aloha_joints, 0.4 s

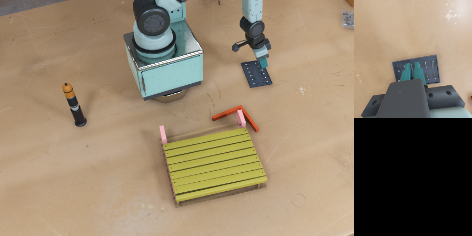R joints -83 50 -4 125 -14 -14 14, 78 406 55, 5 32 -95, 99 -16 0, 12. Camera 1105 -281 1219, -60 17 -78, 33 94 -5
[-1.452, 0.876, -0.072, 2.175, -0.244, -0.241, 0.248, 0.13]

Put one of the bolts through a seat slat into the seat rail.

[-1.551, 0.958, -0.144, 2.366, -0.142, -0.752, 0.182, 0.13]
